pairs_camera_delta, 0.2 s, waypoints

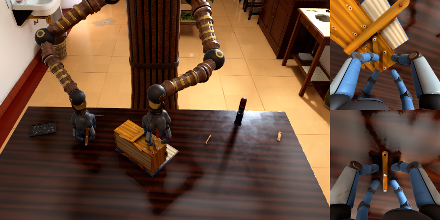R -464 146 1642, -2 75 66, 80 41 -44, 55, tips 0 -37 179, 38 0 179, 0 38 179, -38 0 179. L -42 139 1381, -2 74 68, 52 -57 64, 54, tips 0 37 179, 37 0 179, 0 -37 179, -37 0 179. Base. Camera 1982, 2 -75 -66

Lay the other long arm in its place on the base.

R: position x=+0 y=+2 z=+1 rotation rx=+0.1 ry=-0.1 rz=+0.1 grip=-9 thumb thumb_x=+0 thumb_y=+5 thumb_z=+0 index index_x=-5 index_y=+0 index_z=+0 middle middle_x=+0 middle_y=-5 middle_z=+0 ring ring_x=+5 ring_y=+0 ring_z=+0 | L: position x=+0 y=+0 z=+0 grip=-1 thumb thumb_x=+0 thumb_y=+0 thumb_z=+0 index index_x=+0 index_y=+0 index_z=+0 middle middle_x=+0 middle_y=+0 middle_z=+0 ring ring_x=+0 ring_y=+0 ring_z=-1 | base forward=+0 left=+0 turn_left=+0.0
